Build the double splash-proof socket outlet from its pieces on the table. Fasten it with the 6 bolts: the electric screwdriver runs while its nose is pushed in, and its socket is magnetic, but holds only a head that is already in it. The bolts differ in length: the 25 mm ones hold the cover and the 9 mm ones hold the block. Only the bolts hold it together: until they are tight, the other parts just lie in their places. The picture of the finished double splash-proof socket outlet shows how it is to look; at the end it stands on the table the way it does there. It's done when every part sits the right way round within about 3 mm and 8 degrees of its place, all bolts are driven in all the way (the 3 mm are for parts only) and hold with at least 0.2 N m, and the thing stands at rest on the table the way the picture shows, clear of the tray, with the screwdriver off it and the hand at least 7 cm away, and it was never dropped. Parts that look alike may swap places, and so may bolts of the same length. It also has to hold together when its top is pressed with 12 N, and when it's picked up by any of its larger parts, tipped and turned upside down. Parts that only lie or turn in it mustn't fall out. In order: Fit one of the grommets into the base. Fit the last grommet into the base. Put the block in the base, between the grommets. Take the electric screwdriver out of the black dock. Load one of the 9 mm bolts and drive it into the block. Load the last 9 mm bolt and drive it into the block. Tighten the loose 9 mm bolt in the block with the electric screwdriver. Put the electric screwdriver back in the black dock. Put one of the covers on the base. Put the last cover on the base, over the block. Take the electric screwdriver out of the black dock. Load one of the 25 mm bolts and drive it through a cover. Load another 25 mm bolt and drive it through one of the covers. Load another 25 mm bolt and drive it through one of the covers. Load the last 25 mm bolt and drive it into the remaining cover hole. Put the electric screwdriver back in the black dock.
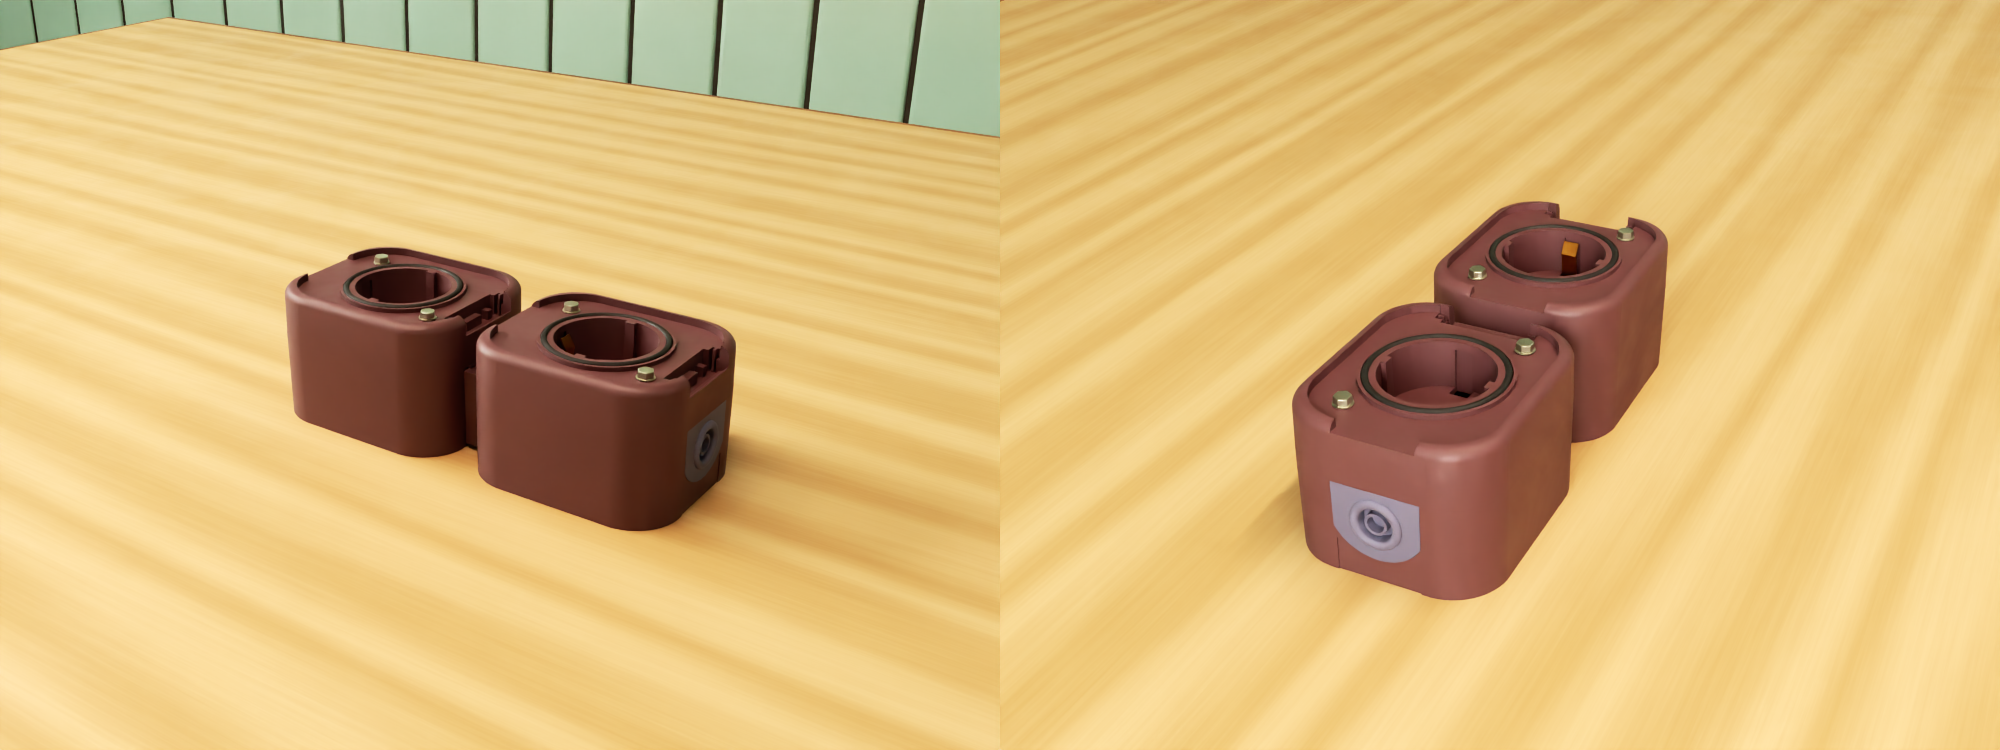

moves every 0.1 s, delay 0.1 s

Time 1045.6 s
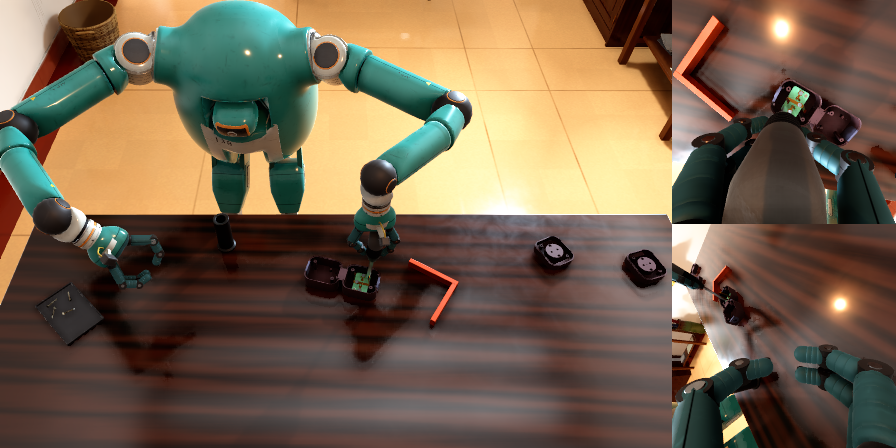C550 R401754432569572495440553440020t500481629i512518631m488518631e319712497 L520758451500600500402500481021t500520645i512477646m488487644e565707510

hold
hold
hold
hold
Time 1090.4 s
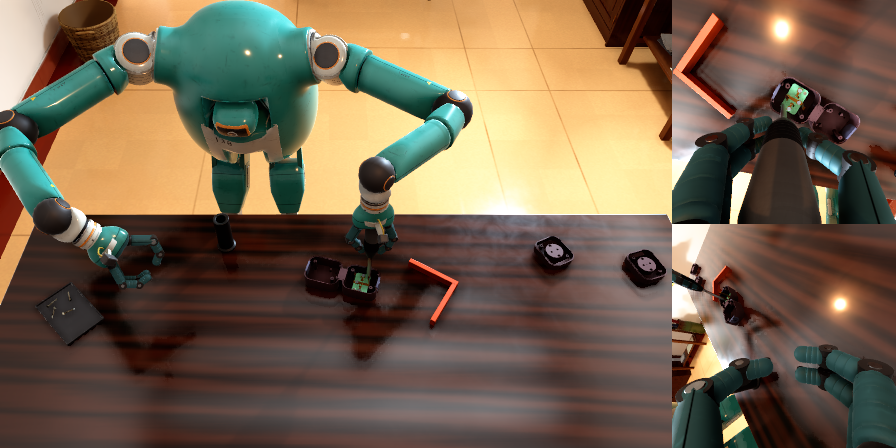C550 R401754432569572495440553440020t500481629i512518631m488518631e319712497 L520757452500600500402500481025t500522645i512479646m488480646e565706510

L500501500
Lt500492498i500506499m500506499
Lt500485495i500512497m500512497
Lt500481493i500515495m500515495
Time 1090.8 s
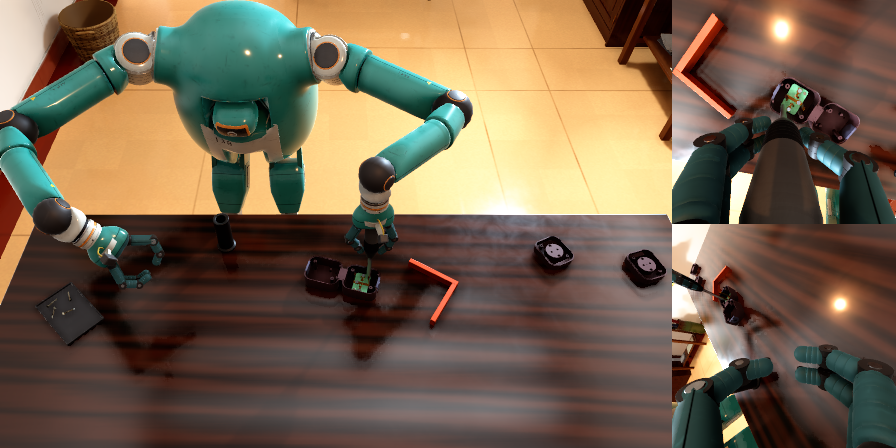C550 R401754432569572495440553440020t500481629i512518631m488518631e319712497 L520757452500600500402500481028t500523645i512478646m488479646e565706510

hold
Lt500481493i500515495
hold
hold
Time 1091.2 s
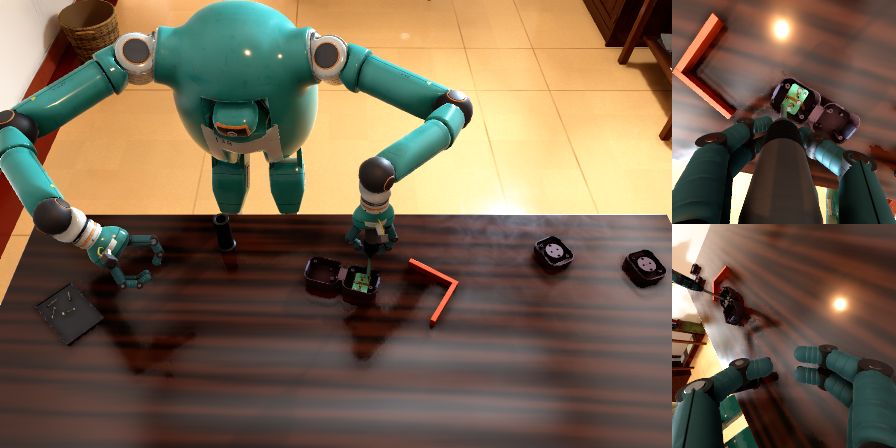C550 R401754432569572495440553440020t500481629i512518631m488518631e319712497 L520757452500600500402500481025t500522645i512480646m488480646e565706510

Lt500482493
hold
hold
hold
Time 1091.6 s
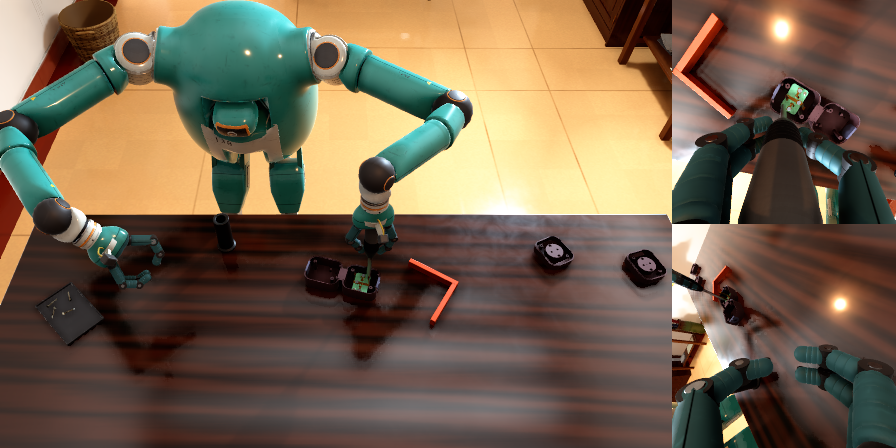C550 R401754432569572495440553440020t500481629i512518631m488518631e319712497 L520757452500600500402500481025t500522645i512480646m488480646e565706510

hold
L500501500
L500504500
L500508500
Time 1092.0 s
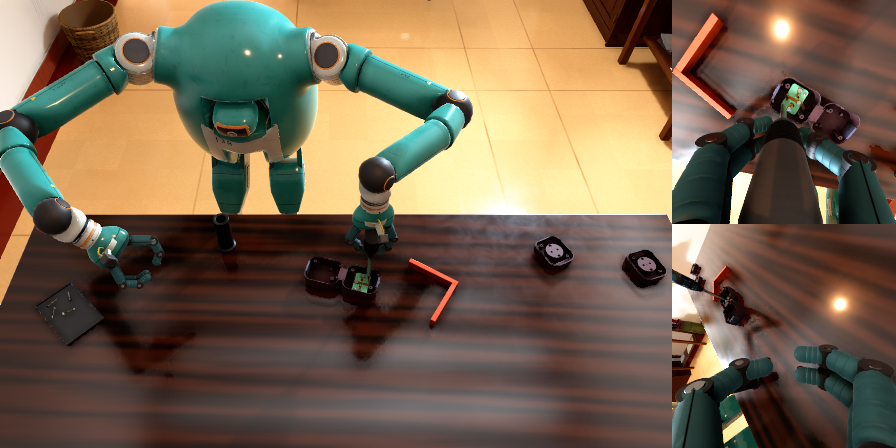C550 R401754432569572495440553440020t500481629i512518631m488518631e319712497 L520757452500600500402500481025t500522645i512480646m488480646e565706510

L500510500
L500511500
L501513501
L501515501
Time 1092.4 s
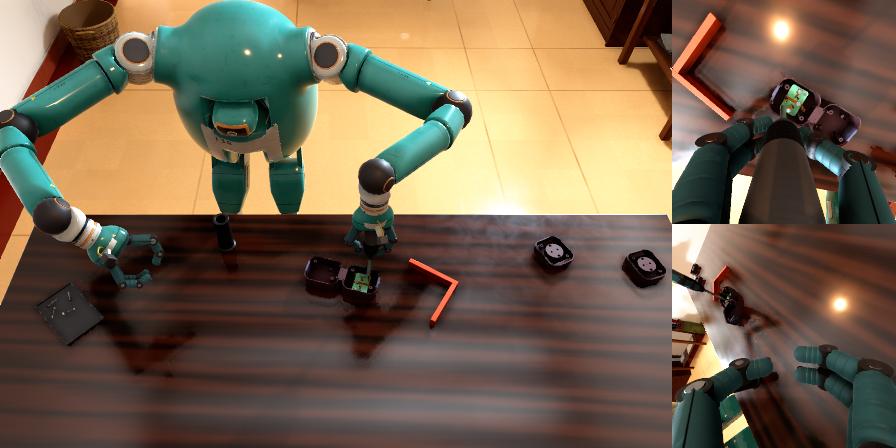C550 R401754432569572495440553440020t500481629i512518631m488518631e319711497 L519758451500600499402500481024t500522645i512480646m488481645e565707510

L501517501
L501518501i500514496
L501519501
hold
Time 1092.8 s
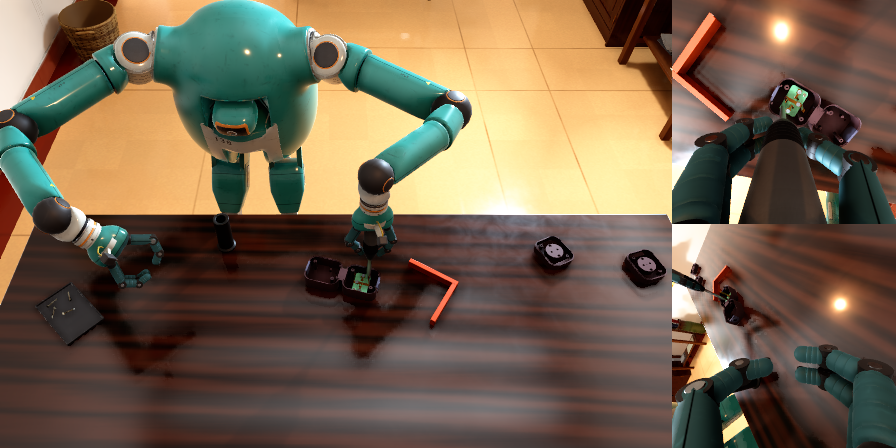C550 R401754433569572495441553440020t500481629i512518631m488518631e319712497 L519759451500600498402500481024t500521644i512480645m488480645e565707510

L502519501
L502520501
hold
hold
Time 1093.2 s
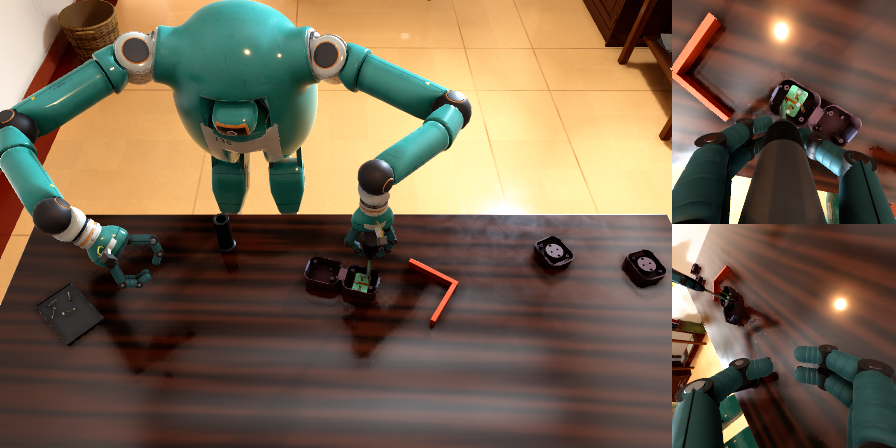C550 R401754433569572495441553440020t500481629i512518631m488518631e319712497 L519759451500600499402500481024t500521644i512480645m488480645e565707510

hold
hold
hold
hold
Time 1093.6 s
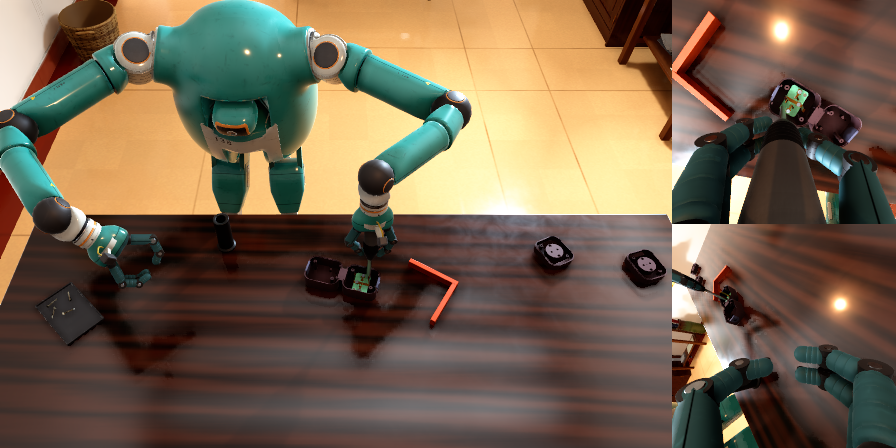C550 R401754433569572495441553440020t500481629i512518631m488518631e319712497 L519759451500600499402500481024t500521644i512480646m488481645e565708510

L501520501
hold
hold
hold
hold
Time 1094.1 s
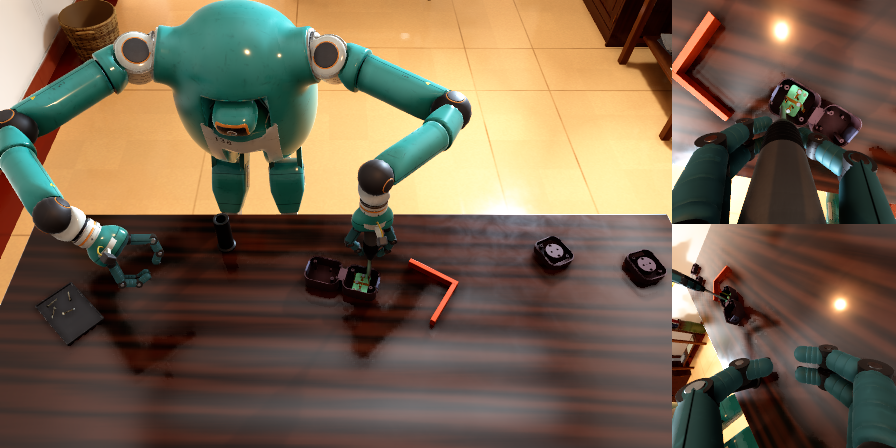C550 R401754433569572495441553440020t500481629i512518631m488518631e319712497 L519759451500600499402500481024t500521644i512480646m488481645e565708510

hold
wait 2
Le500513502
hold
L502517501
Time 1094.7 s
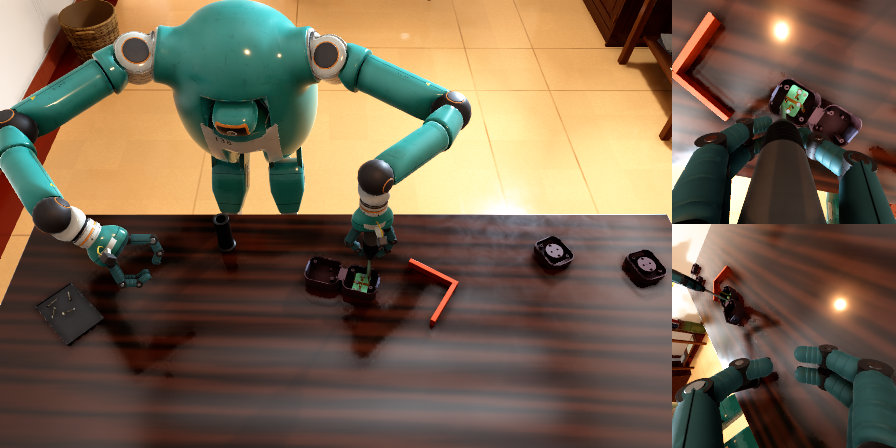C550 R401754433569572495441553440020t500481629i512518631m488518631e319712497 L519759451500600499402500481024t500521644i512480646m488481645e565709510

L501512501
L501509501
L501506501
L501505501
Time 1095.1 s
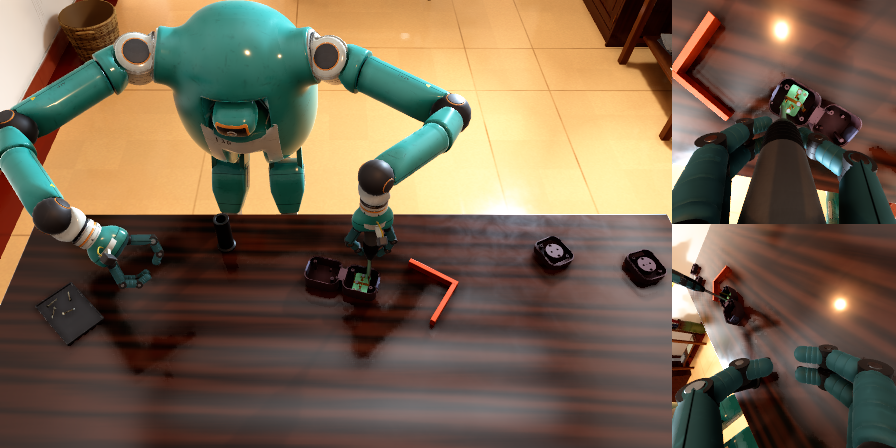C550 R401754432569572495440553440020t500481629i512518631m488518631e319712497 L519759451500600499402500481024t500521644i512480646m488481645e565709510

hold
L500505501
hold
hold
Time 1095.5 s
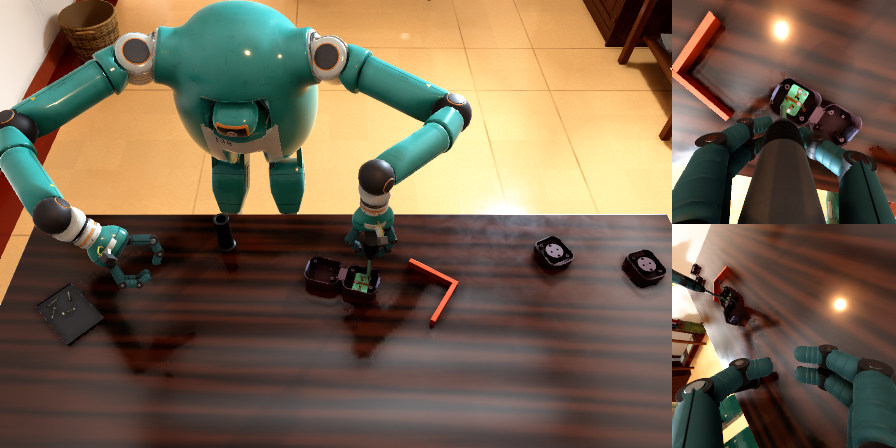C550 R401754432569572495440553440020t500481629i512518631m488518631e319711497 L520759452500600499402500481024t500522644i512480646m488481645e565709510

hold
hold
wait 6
L501503500
L501500501
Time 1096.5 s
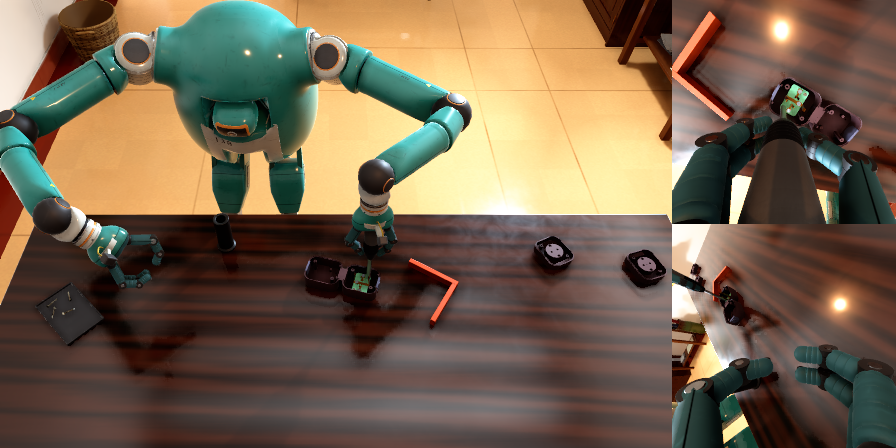C550 R401754432569572495440553440020t500481629i512518631m488518631e319711497 L520759452500600499402500481024t500522644i512480646m488481645e565709510

L503499500501500503500
L508501499501500507500
L513503499502500511500
L517504500502500515500
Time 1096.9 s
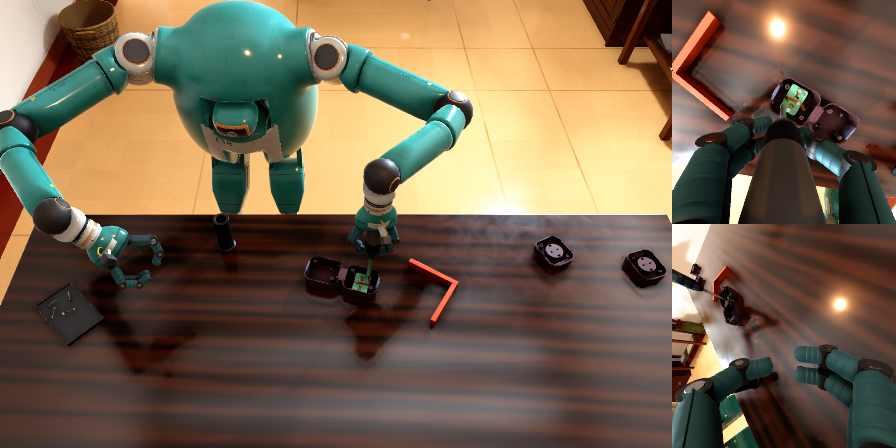C550 R401754432569572495440553440020t500481629i512518631m488518631e319712497 L521758451495600500402495481024t500522644i512480646m488481645e566708512

L519505499502500517500
L520506499502500517500
L519507499501500516500
L517507499501500515500
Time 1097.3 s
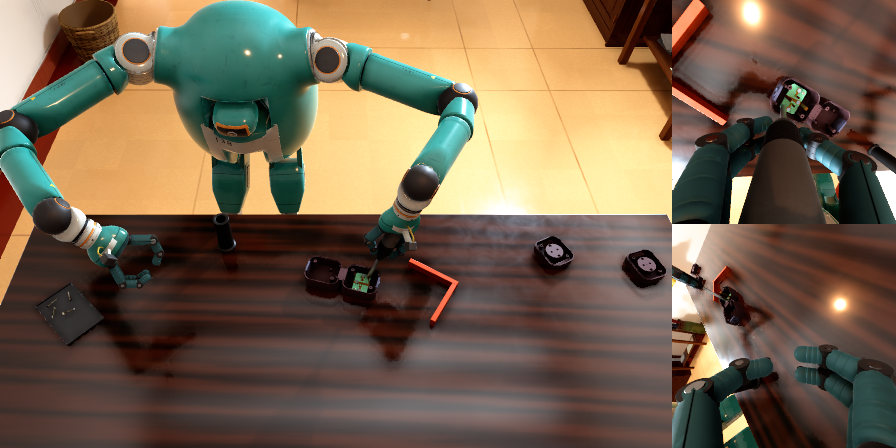C550 R401754432569572495440553440020t500481629i512518631m488518631e319712497 L528759451472596502406473481024t500522645i512480646m488481645e570708519

L512505500501500511500
L506503500501500506500
L502499500
L500495500
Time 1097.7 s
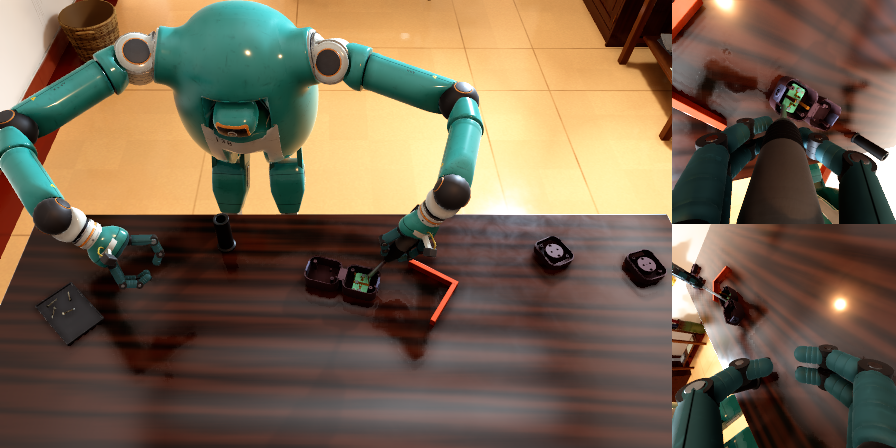C550 R401754432569572495440553440020t500481629i512518631m488518631e319712497 L533760450457590503411458480024t500522645i512480646m488481645e571709522

L500494500m500514496
L500496500i500515495
hold
hold
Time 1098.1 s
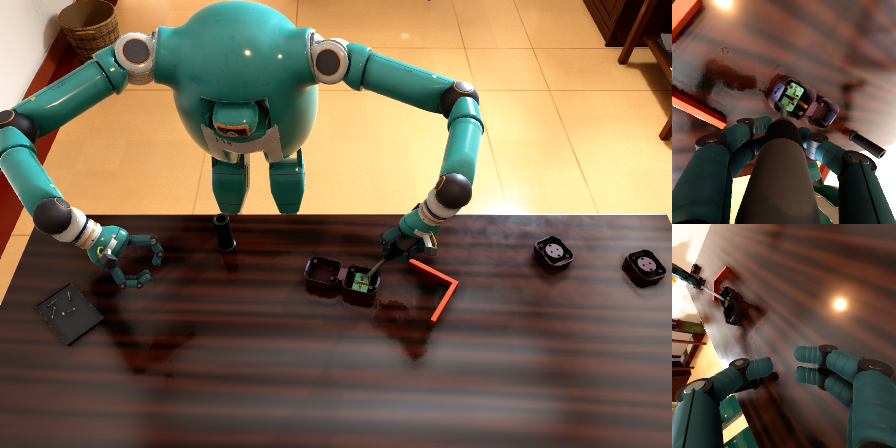C550 R401754432569572495440553440020t500481629i512518631m488518631e319712497 L533759451457590504411458480024t500521645i512479646m488481646e571709522

hold
hold
hold
hold
hold
hold
hold
hold
hold
hold
hold
hold
hold
hold
hold
hold
hold
Lm500515495
hold
hold
hold
hold
hold
hold
hold
hold
hold
hold
hold
Lt500483494
hold
hold
hold
hold
hold
hold
hold
hold
hold
hold
hold
hold
hold
hold
hold
hold
Lm500515494
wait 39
Lm500516494
hold
hold
hold
hold
hold
hold
hold
hold
hold
hold
hold
hold
hold
hold
hold
hold
hold
hold
hold
hold
hold
hold
hold
hold
hold
Li500514495
hold
hold
hold
hold
hold
hold
hold
hold
hold
hold
hold
hold
hold
hold
hold
hold
Lm500516493
L500496500
L500489500
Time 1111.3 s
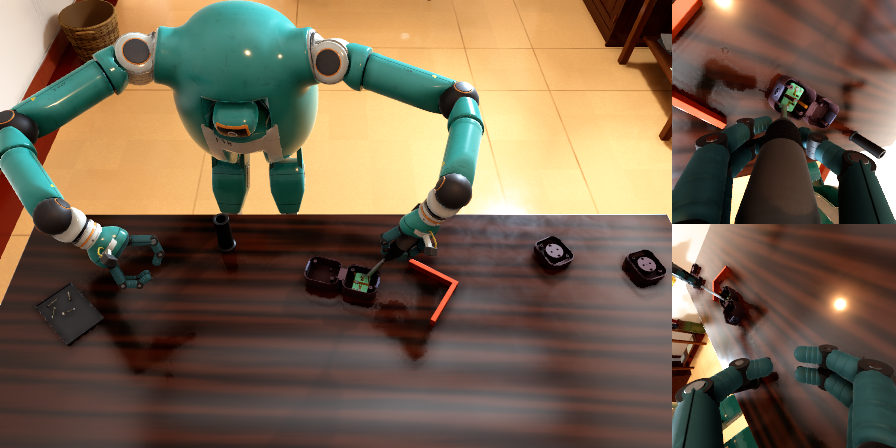C550 R401754432569572495440553440020t500481629i512518631m488518631e319712497 L533759451457590504411458480024t500522645i512480646m488481646e571709522

L500478500
L500465500
L496457501502496499500
L489458503506487496500
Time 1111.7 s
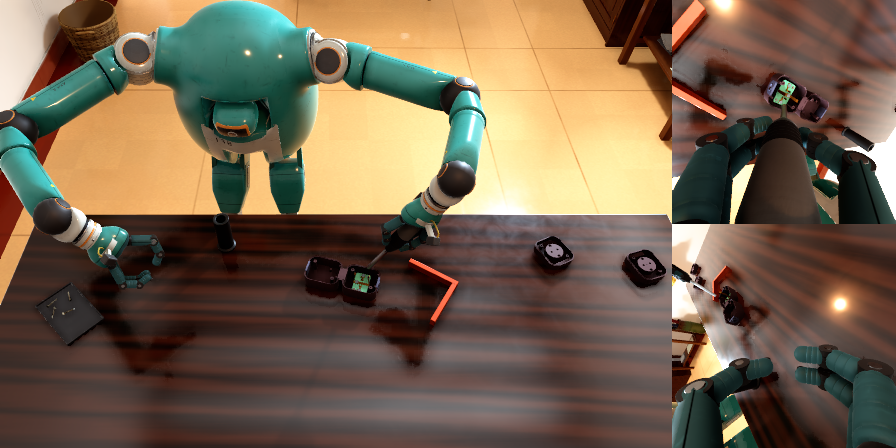C550 R401754432569572495440553440020t500481629i512518631m488518631e319712497 L533748450457590503412458479024t500522645i512480646m488481645e571705522

L477465506508481493500
L465474510508479492500
L457481513508480493500
L453486513507482494500
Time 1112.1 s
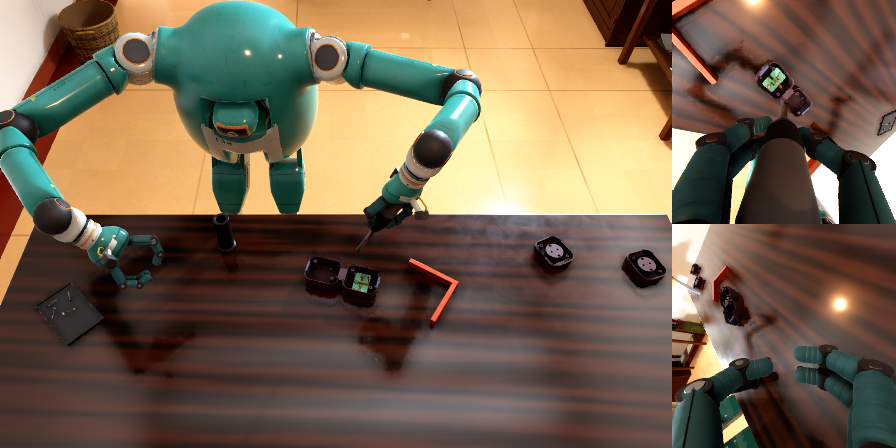C550 R401754432569572495440553440020t500481629i512518631m488518631e319712497 L521734454465594503418471451024t500522645i512480646m488481645e570699519

L452489512505483495500
L453491512504484496500
L453491512504485496500
L453493511504486496500
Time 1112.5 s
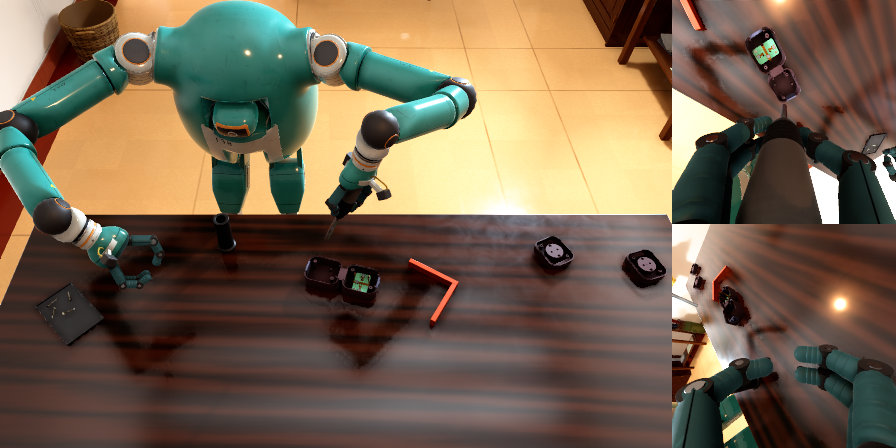C550 R401754432569572495440553440020t500481629i512518631m488518631e319712497 L501730460472596502431481431024t500522645i512480646m488481645e566698511

L453494511504487496500
L454495513504487496500m500516494
L454496513503486496500
L454496513502486496500
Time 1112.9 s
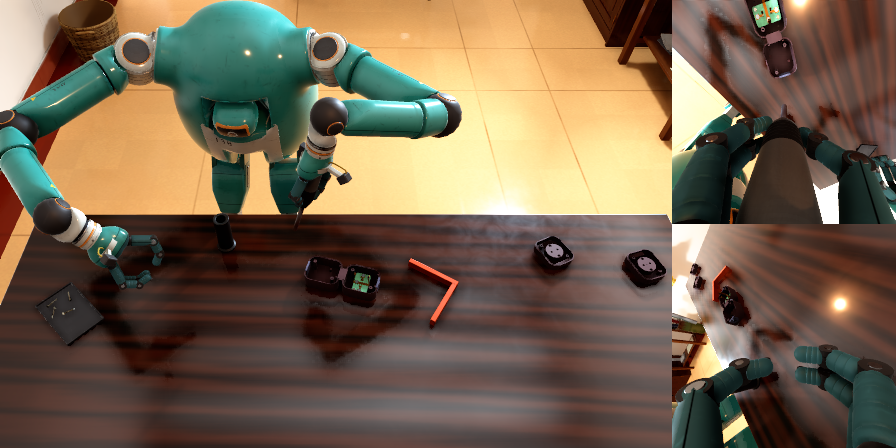C550 R401754432569572495440553440020t500481629i512518631m488518631e319712497 L480728465478598502445489417024t500522645i512480646m488481645e556699497

L452495513502486497500
L452496511503486497500
L452498511503485496500
L452499512502484495500e454487476
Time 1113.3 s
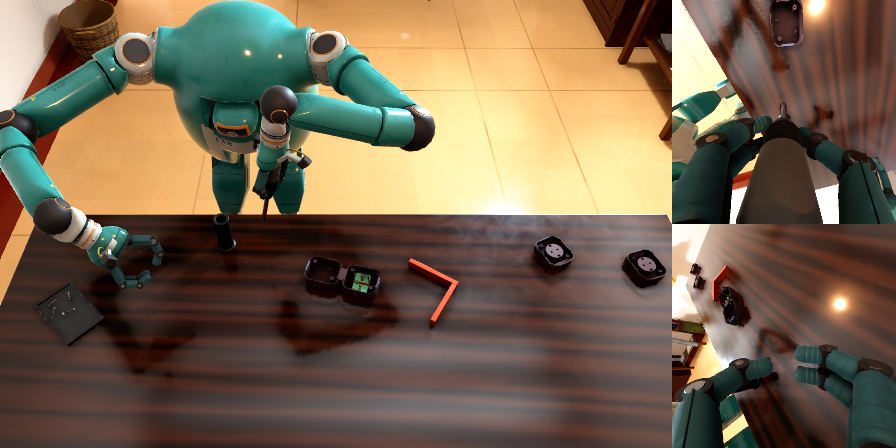C550 R401754432569572495440553440020t500481629i512518631m488518631e319712497 L459727470484599501463495407024t500522645i512480646m488481645e540696484

L453500512502484495500e455477482
L453501513502482495500
L457502512501479494500e452482488
L462503511500476494500
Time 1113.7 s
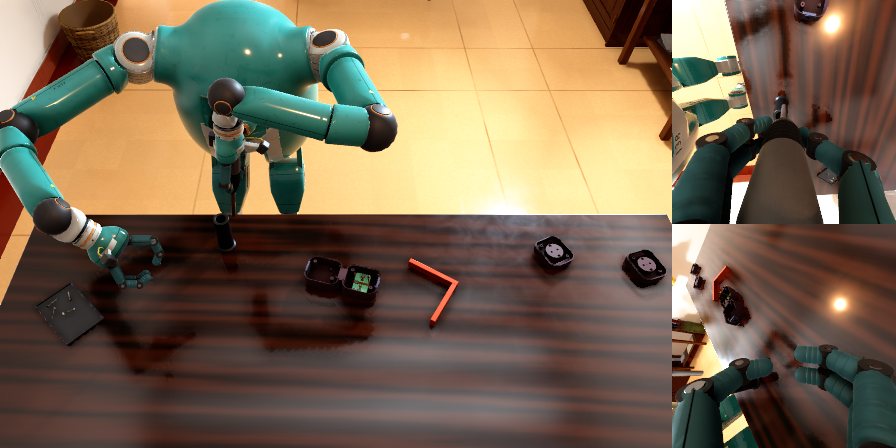C550 R401754432569572495440553440020t500481629i512518631m488518631e319711497 L439728476492600501489500401024t500522645i512480646m488481645e519689475

L471502508500478494500
L483501505501484496500
L493500502500490498500
hold
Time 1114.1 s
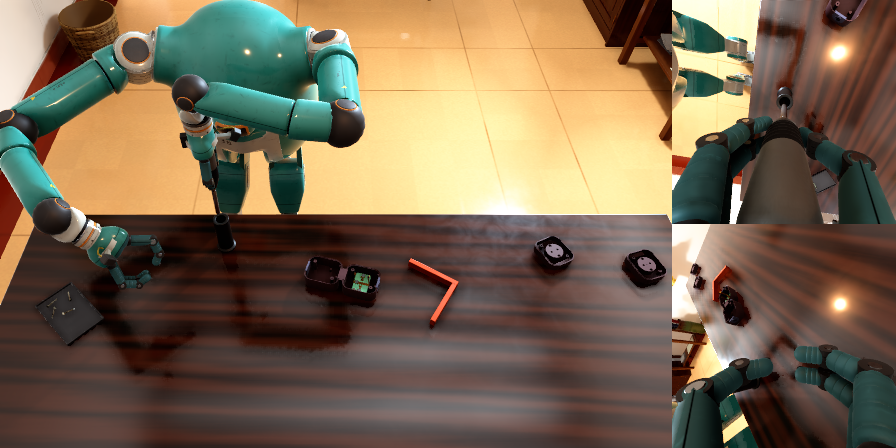C550 R401754432569572495440553440020t500481629i512518631m488518631e319711497 L428729479500600500517500401024t500522645i512480646m488481645e502684473

hold
hold
hold
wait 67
L500501500
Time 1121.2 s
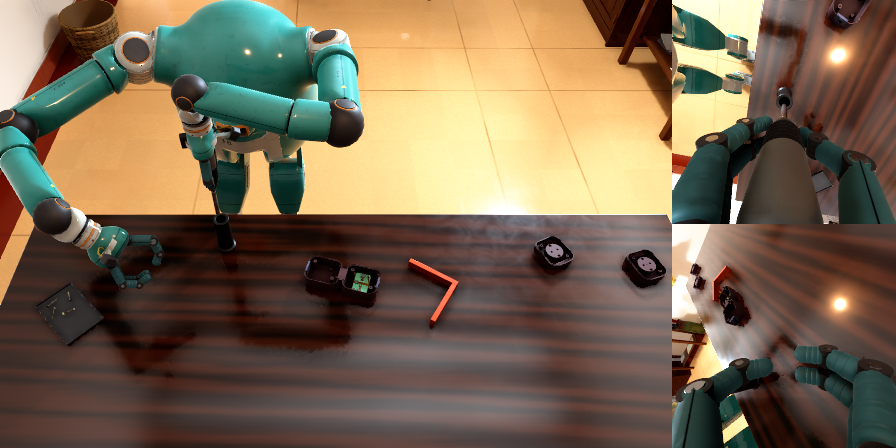C550 R401754432569572495440553440020t500481629i512518631m488518631e319711497 L428729479500600500519500402024t500522645i512480646m488481645e501684473

L501505500
L502510500501500499500
L502515500
L501521500
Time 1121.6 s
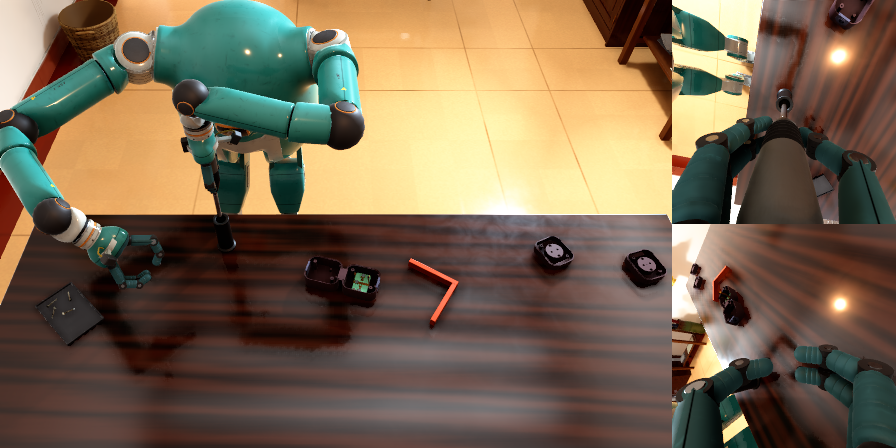C550 R401754432569572495440553440020t500481629i512518631m488518631e319711497 L429732479501600501519500402024t500522645i512480646m488481645e502685472

L501525500
L500528500t500483494
L500530500
L500531501
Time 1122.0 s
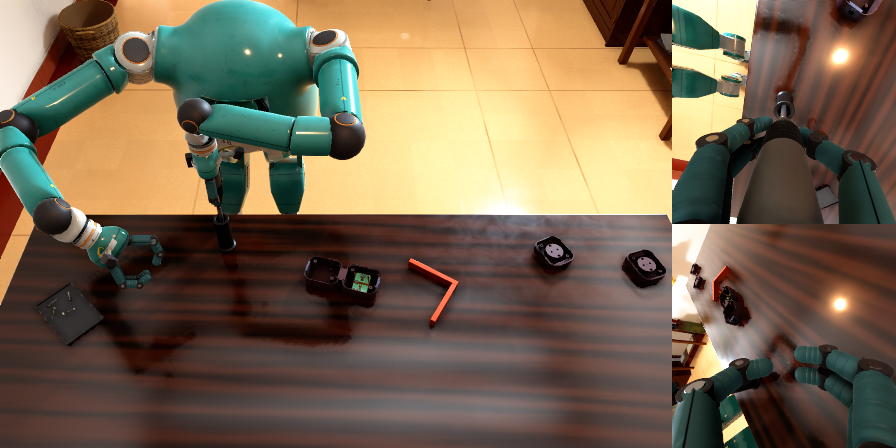C550 R401754432569572495440553440020t500481629i512518631m488518631e319711497 L429744479501600501519501402024t500522645i512480646m488481645e502691472

L499530501
L499523501
L500515500
L500506500
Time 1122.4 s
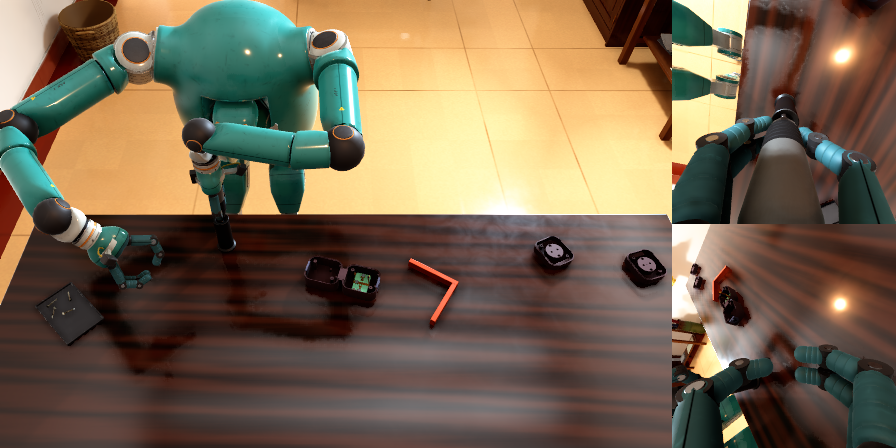C550 R401754432569572495440553440020t500481629i512518631m488518631e319711497 L429756479501600501519501402024t500522645i512480646m488481645e502699471

hold
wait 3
L501499500
hold
L500500500
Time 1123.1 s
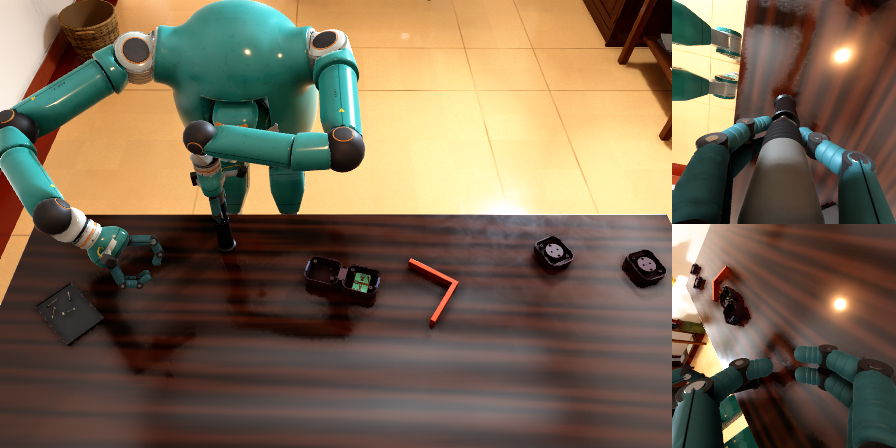C550 R401754432569572495440553440020t500481629i512518631m488518631e319711497 L429757479501600501519500402024t500522645i512480646m488481645e503700471

L500501500
L500503500
L500504500
L500504500
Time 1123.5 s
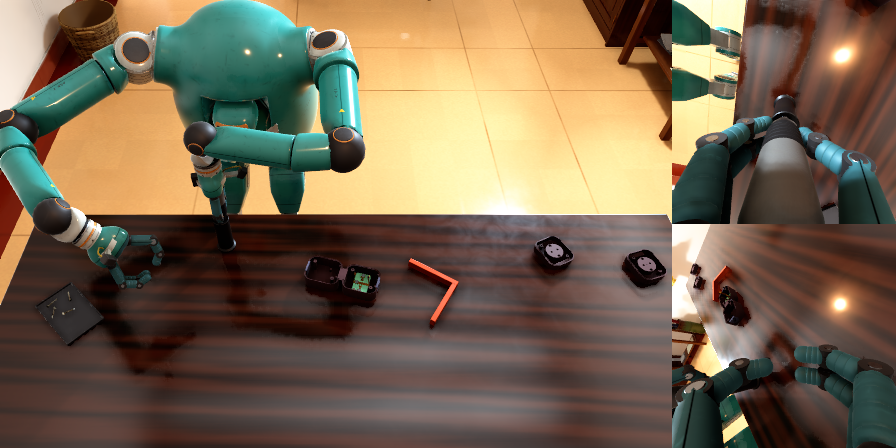C550 R401754432569572495440553440020t500481629i512518631m488518631e319711497 L429758479501600501519500402024t500522645i512480646m488482645e503701471

L501504500i500513496
L501504500
L500499500
L501498501
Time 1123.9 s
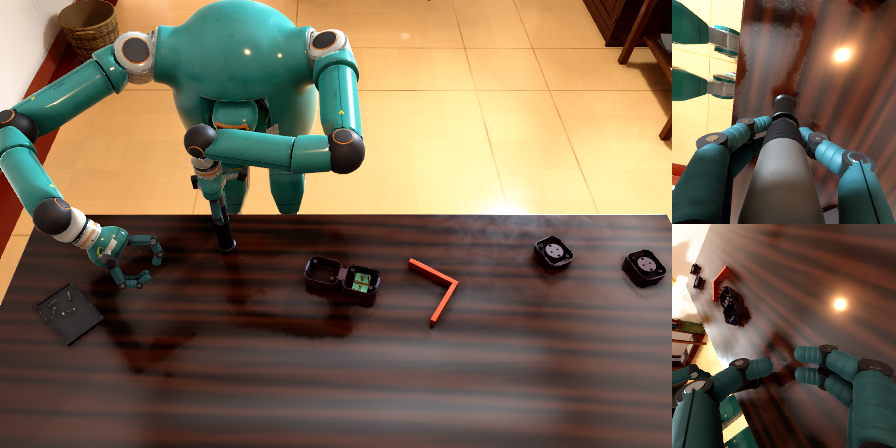C550 R401754432569572495440553440020t500481629i512518631m488518631e319711497 L429760479501600501519500402024t500522645i512480646m488482645e503701471

hold
hold
hold
hold
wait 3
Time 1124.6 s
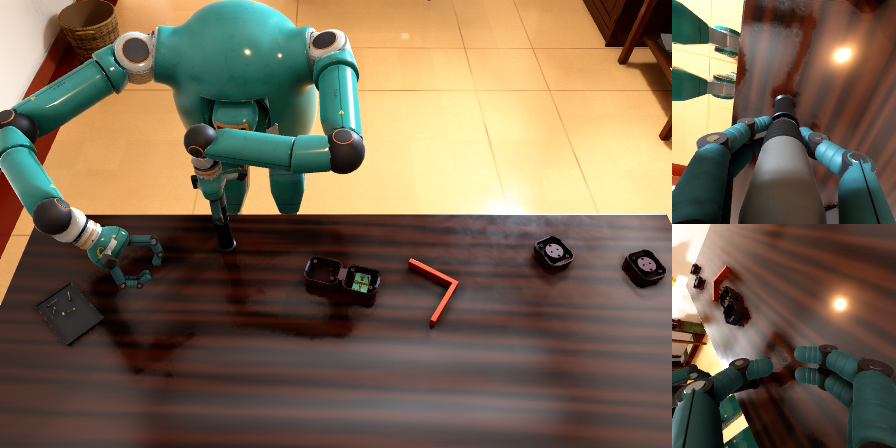C550 R401754432569572495440553440020t500481629i512518631m488518631e319711497 L429759479501600501519500402024t500522645i512480646m488482645e503701471

L501500500t500490497i500507498m500509497
Lt500499500i500501500m500501500
Lt500501500i500499500m500499500
Lt500502500i500497500m500497500
Lt500503500i500496500m500496500
Lt500507499i500491499m500492500
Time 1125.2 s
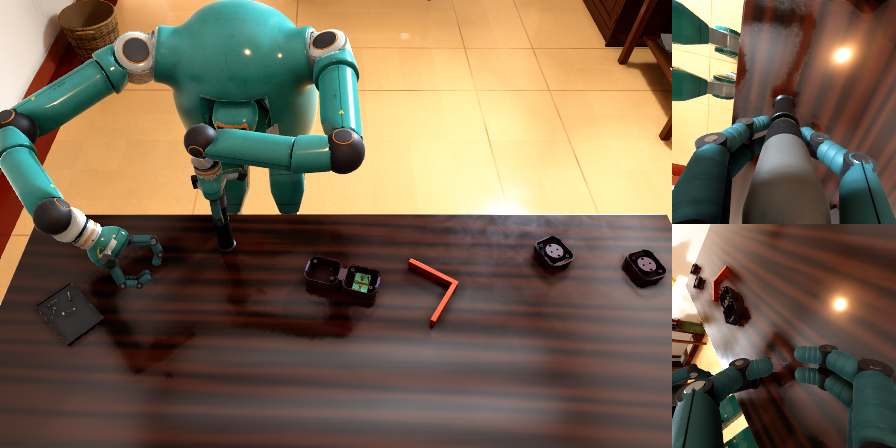C550 R401754432569572495440553440020t500481629i512518631m488518631e319711497 L429760479501600501519501402029t500525646i512478647m488479646e503701471

Lt500510500i500489500m500487501
Lt500507500m500490501
L500500500i500495500
hold
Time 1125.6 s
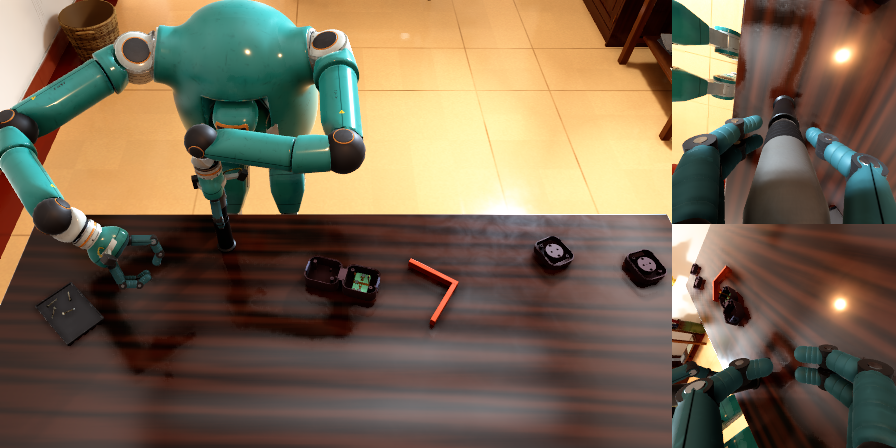C550 R401754432569572495440553440020t500481629i512518631m488518631e319711497 L429760479501600501519501402048t500533646i512468647m488468647e503701471

Lt500507500i500493500m500493500
Lt500511500i500489500m500489500
hold
Lt500506500
Lm500497500
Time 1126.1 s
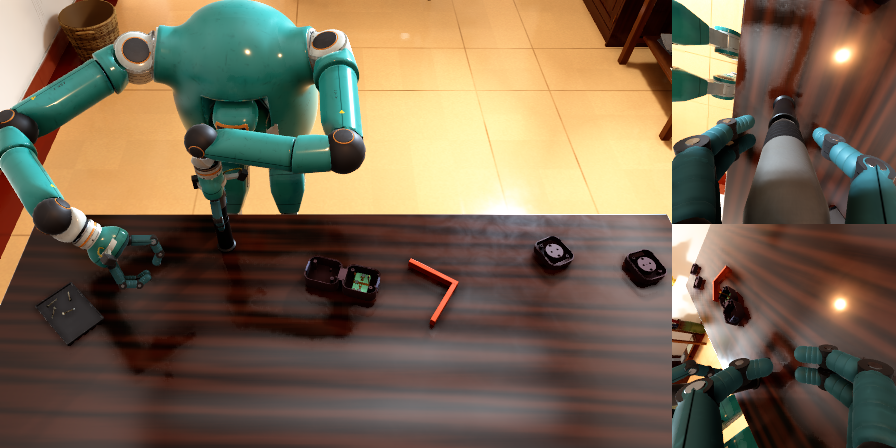C550 R401754432569572495440553440020t500481629i512518631m488518631e319711497 L429760479501600501519501402067t500542646i512459647m488459647e503701471

hold
L500498500
L500493501
L500484501
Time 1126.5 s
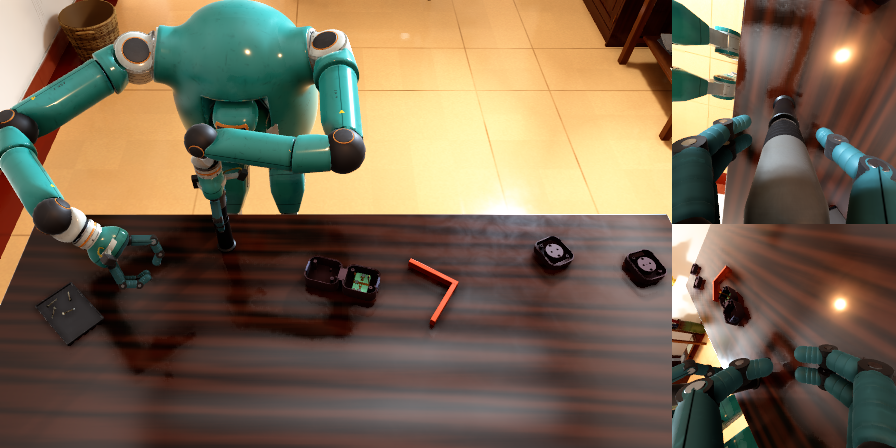C550 R401754432569572495440553440020t500481629i512518631m488518631e319711497 L429759479501600501519501402071t500545646i512456647m488456647e503701471

L499473501
L499463501
L499457500
L500456500
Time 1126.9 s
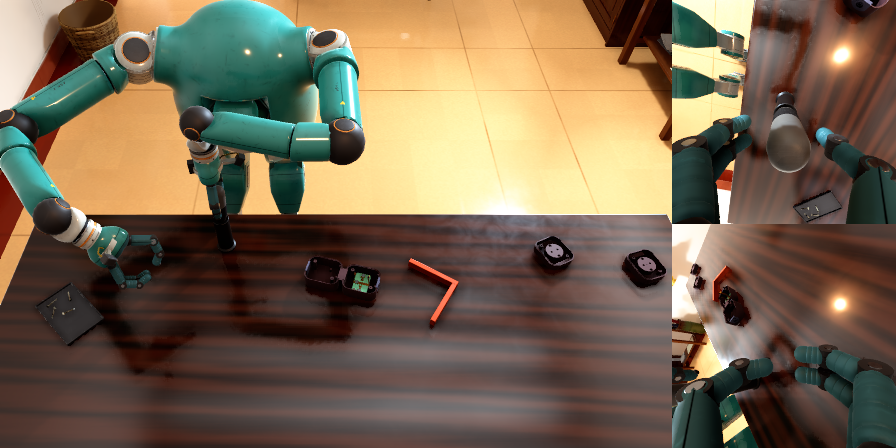C550 R401754432569572495440553440020t500481629i512518631m488518631e319711497 L429746479501600500519500402071t500545646i512456647m488456647e502695472

L501459500
L501466500
L501477500
L501487500
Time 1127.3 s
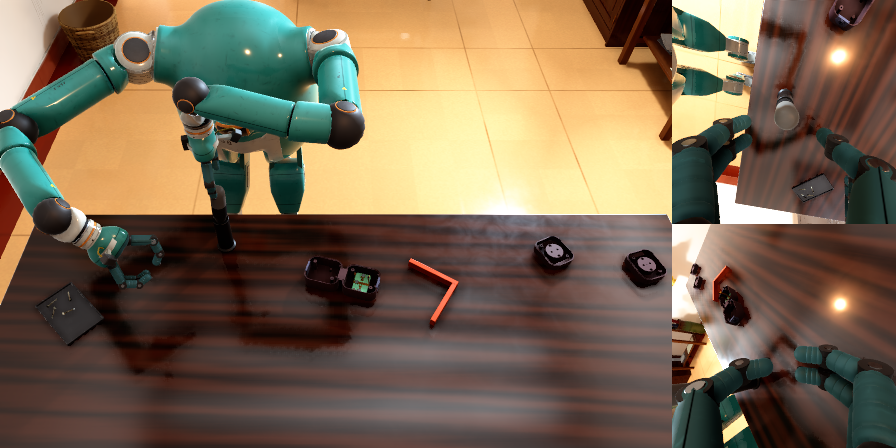C550 R401754432569572495440553440020t500481629i512518631m488518631e319711497 L429729479501600501519500402071t500545646i512456647m488456647e502685473

hold
hold
L500500500
hold
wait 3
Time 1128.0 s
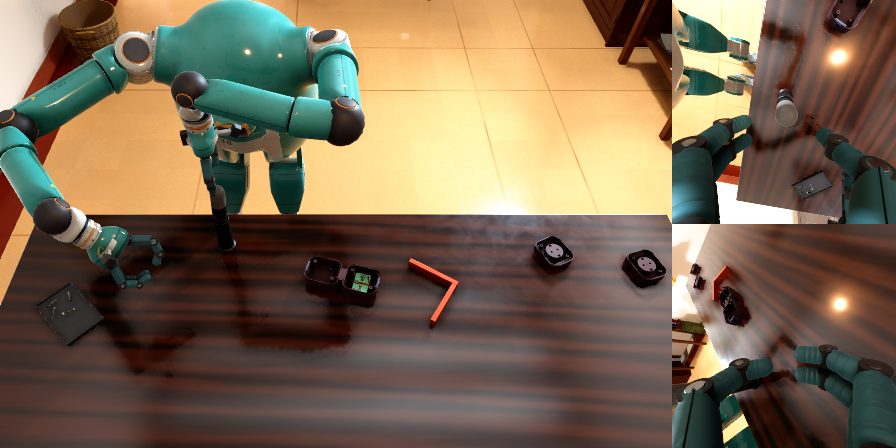C550 R401754432569572495440553440020t500481629i512518631m488518631e319711497 L429727479501600501519501402071t500545646i512456647m488456647e502683473

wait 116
B500501500
B499504500
B499507500
B498510500
B498512500
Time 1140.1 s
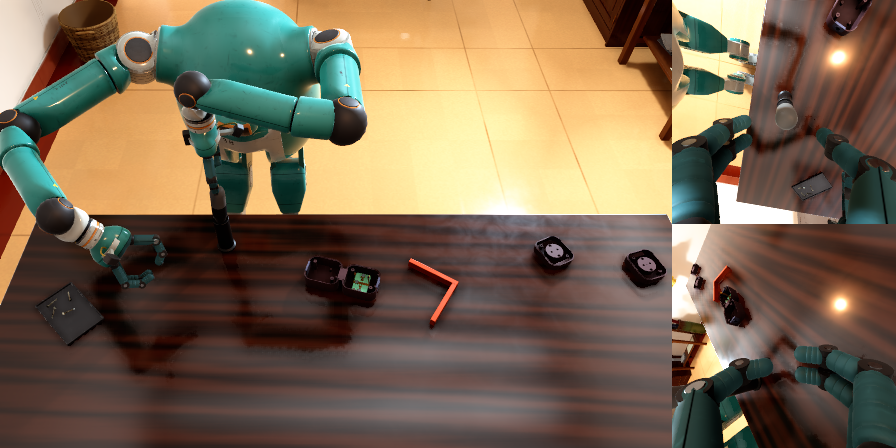C550 R403754432569572495440553440020t500481629i512518631m488518631e321711498 L431727480501600501519500402071t500545646i512456647m488456647e503683473

B497515500
B497518500
B496521499
B496523499
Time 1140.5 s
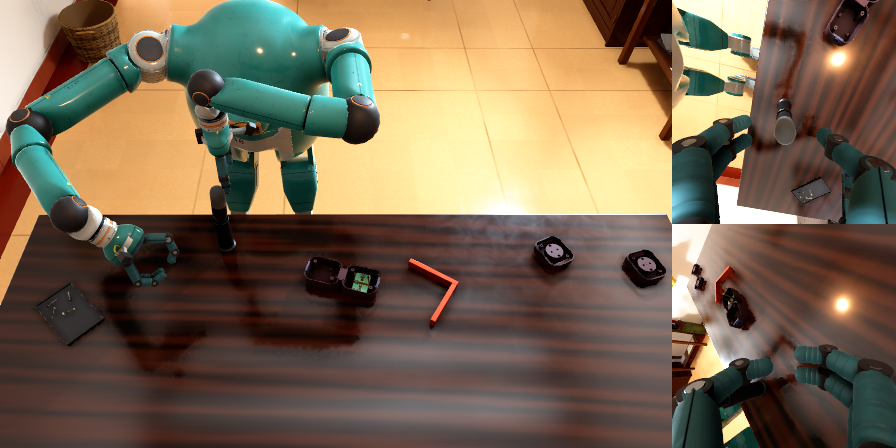C550 R410754434569572495440553440020t500481629i512518631m488518631e327711499 L438727481501600501519500402071t500545646i512456647m488456647e510683474

B495525500
B495527500
B494529500
B494531500
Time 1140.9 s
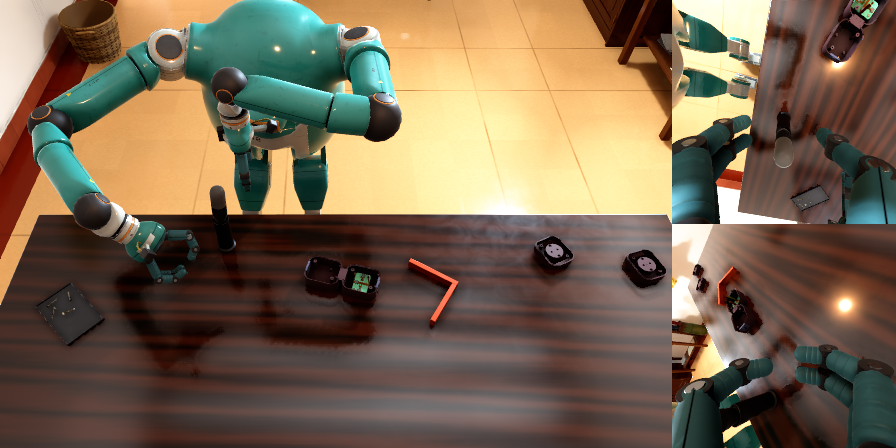C550 R421754436569572495440553440020t500481629i512518631m488518631e338711501 L449727483501600501519501402071t500545646i512456647m488456647e520683476

B494533499
B494534499
B493535500
B493537500
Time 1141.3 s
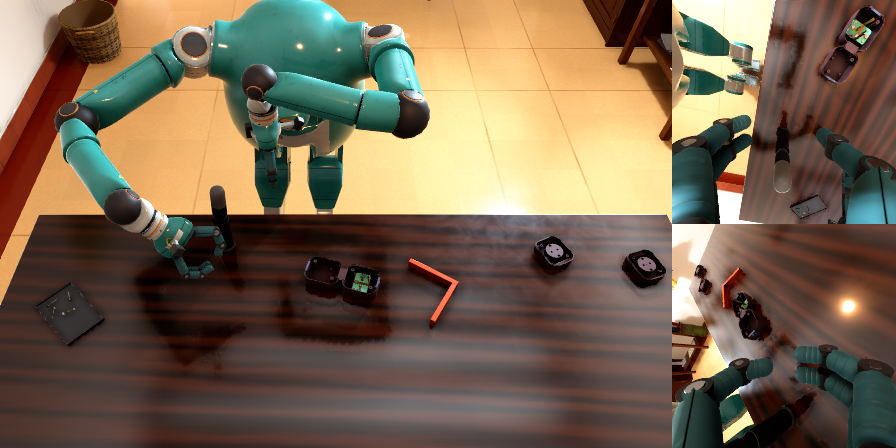C550 R436754439569572495440553440020t500481629i512518631m488518631e352711504 L464727486501600501519501402071t500545646i512456647m488456647e534683479

B493538499
B493539499
B492539500
B492539500
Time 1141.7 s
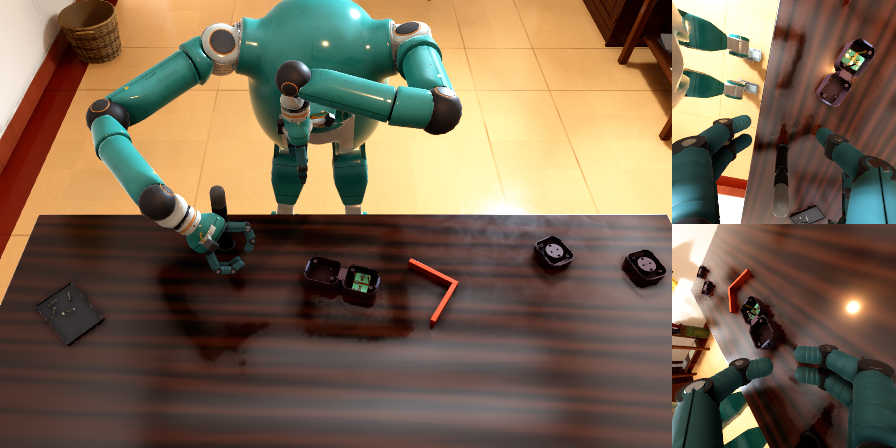C550 R452754442569572495440553440020t500481629i512518631m488518631e369711507 L481727489501600501518501402071t500545646i512456647m488456647e551683482

B493539500
B493539499
B493539499
B493538500
